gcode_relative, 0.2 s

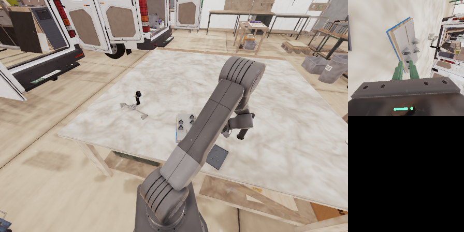R 460 -306 102, 49 63 -60, 24 56 79, 16. Base. Camera -87 -13 735, 73 -10 -68, -13 -99 0

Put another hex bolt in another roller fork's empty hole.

G91 G1 X-12.5 Y-3.8 Z0.1 A3.9 B5.8 C-8.3 S16.0
